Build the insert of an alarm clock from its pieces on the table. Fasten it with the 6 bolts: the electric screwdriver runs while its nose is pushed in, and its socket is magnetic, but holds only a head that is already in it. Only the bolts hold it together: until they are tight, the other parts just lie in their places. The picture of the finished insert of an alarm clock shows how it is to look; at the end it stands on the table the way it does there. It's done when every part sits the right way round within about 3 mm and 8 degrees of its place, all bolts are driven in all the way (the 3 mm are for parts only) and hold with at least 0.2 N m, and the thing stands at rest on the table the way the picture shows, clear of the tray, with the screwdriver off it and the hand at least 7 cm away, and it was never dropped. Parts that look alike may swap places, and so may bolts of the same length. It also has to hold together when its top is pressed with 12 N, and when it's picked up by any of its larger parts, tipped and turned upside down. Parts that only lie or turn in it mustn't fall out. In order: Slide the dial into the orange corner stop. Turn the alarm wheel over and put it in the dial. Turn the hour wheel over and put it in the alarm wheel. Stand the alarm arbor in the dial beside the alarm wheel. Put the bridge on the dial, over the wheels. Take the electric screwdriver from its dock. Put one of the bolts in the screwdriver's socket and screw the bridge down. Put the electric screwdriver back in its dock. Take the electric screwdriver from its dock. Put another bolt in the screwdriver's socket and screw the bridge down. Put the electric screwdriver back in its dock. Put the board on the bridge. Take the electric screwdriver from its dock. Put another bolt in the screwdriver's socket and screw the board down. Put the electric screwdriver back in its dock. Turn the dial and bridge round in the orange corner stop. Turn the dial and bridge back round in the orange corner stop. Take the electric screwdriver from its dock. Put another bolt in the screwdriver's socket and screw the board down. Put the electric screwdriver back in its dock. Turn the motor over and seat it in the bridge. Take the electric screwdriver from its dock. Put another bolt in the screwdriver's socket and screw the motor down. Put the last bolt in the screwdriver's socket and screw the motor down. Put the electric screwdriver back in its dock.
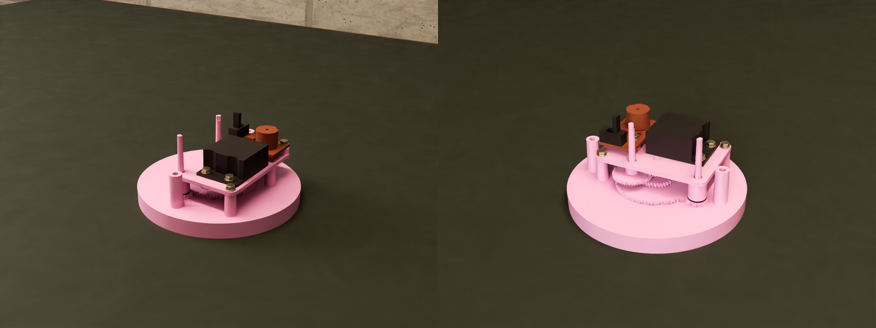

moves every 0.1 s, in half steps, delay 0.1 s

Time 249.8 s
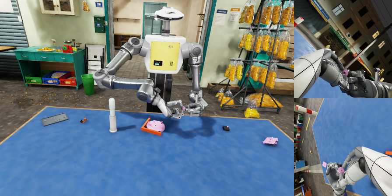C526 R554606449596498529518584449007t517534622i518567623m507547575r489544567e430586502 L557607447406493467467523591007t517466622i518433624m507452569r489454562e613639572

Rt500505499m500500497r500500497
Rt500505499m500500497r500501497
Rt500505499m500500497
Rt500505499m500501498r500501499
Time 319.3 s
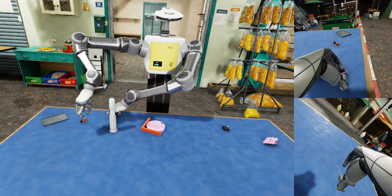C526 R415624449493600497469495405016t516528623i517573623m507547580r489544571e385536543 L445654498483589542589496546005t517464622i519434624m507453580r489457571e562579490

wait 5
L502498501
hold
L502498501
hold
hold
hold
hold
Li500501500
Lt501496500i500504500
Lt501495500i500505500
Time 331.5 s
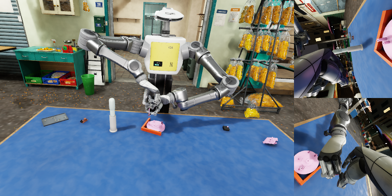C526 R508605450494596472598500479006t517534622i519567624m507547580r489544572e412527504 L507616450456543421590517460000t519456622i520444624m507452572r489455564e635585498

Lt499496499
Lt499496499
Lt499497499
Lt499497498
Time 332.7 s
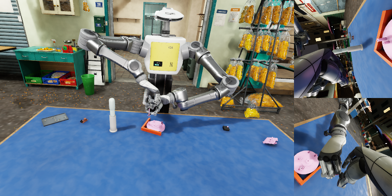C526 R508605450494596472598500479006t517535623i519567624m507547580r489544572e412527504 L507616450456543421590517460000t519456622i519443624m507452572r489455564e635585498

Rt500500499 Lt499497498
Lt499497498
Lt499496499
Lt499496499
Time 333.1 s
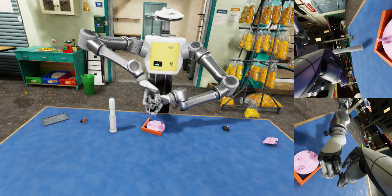C526 R508605450494596472598500479006t517535622i519567624m507547580r489544572e412527504 L507616450456543421590517460000t519456622i520444624m507452572r489455564e635585498

Lt499496499
Rt500499500 Lt499496499
Lt499497498
Lt499497498
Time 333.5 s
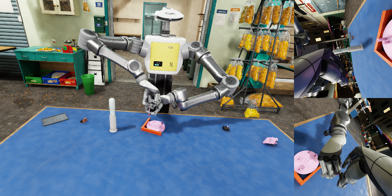C526 R508605450494596472598500479006t517535622i519567624m507547580r489544572e412527504 L507616450456543421590517460000t519456622i519443624m507452572r489455564e635585498

Lt499497498
Lt499496499
Lt499496499
Lt499496499
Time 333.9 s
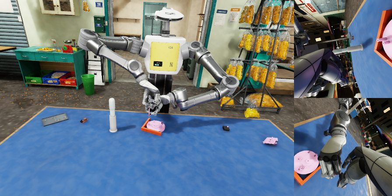C526 R508605450494596472598500479007t517534622i519567624m507547580r489544572e412527504 L507616450456543421590517460000t519456622i520444624m507452572r489455564e635585498

Rt500501500 Lt499497499
Lt499497498
Lt499497498
Lt499497499
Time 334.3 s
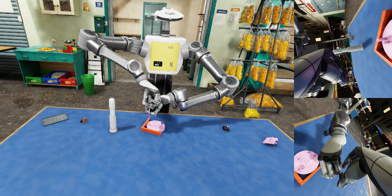C526 R508605450494596472598500479006t517534622i519567624m507547580r489544572e412527504 L507616450456543421590517460000t519456622i519443624m507452572r489455564e635585498

Lt499496499
Lt499496499
Lt499496499
Lt499497498
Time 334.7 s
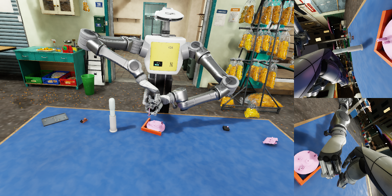C526 R508605450494596472598500479006t517535622i519567624m507547580r489544572e412527504 L507616450456543421590517460000t519456622i519443624m507452572r489455564e635585498

Lt499497498
Lt499497498
Lt499496499
Lt499496499
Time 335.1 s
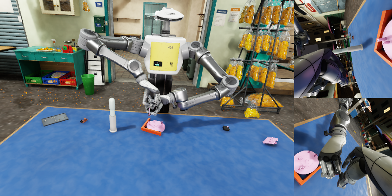C526 R508605450494596472598500479006t517535622i519567624m507547580r489544572e412527504 L507616450456543421590517460000t519456622i520444624m507452572r489455564e635585498

Lt499496499
Lt499497499
Lt499497498
Lt499497498
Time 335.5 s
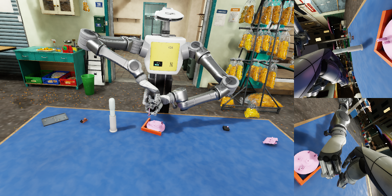C526 R508605450494596472598500479006t517535622i519567624m507547580r489544572e412527504 L507616450456543421590517460000t519456622i519443624m507452572r489455564e635585498

Lt499497499
Lt499496499
Lt499496499
Lt499496499
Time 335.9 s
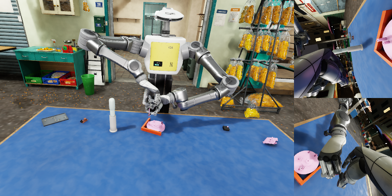C526 R508605450494596472598500479006t517535622i519567624m507547580r489544572e412527504 L507616450456543421590517460000t519456622i520444624m507452572r489455564e635585498

Lt499497498
Lt499497498
Lt499497498
Lt499496499
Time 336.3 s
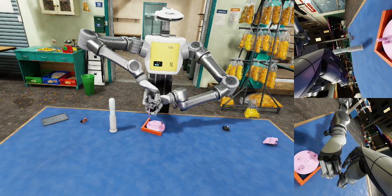C526 R508605450494596472598500479006t517535622i519567624m507547580r489544572e412527504 L507616450456543421590517460000t519456622i520444624m507452572r489455564e635585498

Lt499496499
Lt499496499
Lt499496499
Lt499497498
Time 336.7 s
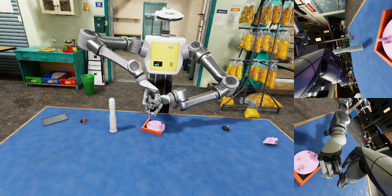C526 R508605450494596472598500479006t517535622i519567624m507547580r489544572e412527504 L507616450456543421590517460000t519456622i519443624m507452572r489455564e635585498

Lt499497498
Lt499497498
Rt500499500 Lt499496499
Lt499496499
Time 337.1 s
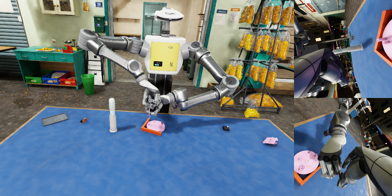C526 R508605450494596472598500479006t517535622i519567624m507547580r489544572e412527504 L507616450456543421590517460000t519456622i520444624m507452572r489455564e635585498

Lt499496499
Lt499496499
Lt499497498
Rt500501500 Lt499497498
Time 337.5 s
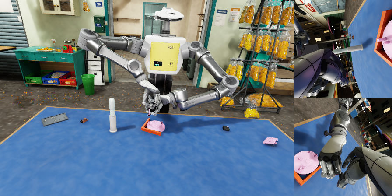C526 R508605450494596472598500479007t517534622i519567624m507547580r489544572e412527504 L507616450456543421590517460000t519456622i519443624m507452572r489455564e635585498

Lt499497498
Lt499496499
Lt499496499
Lt499496499
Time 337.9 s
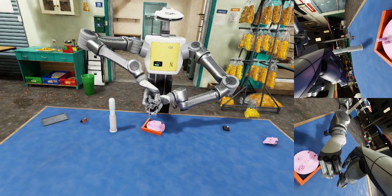C526 R508605450494596472598500479006t517535622i519567624m507547580r489544572e412527504 L507616450456543421590517460000t519456622i520444624m507452572r489455564e635585498

Lt499497498
Lt499497498
Lt499497498
Lt499496499
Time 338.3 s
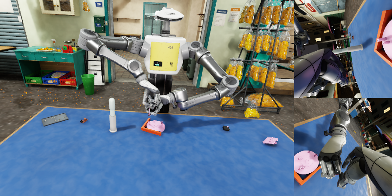C526 R508605450494596472598500479006t517535622i519567624m507547580r489544572e412527504 L507616450456543421590517460000t519456622i520444624m507452572r489455564e635585498

Lt499496499
Lt499496499
Lt499496499
Lt499497499
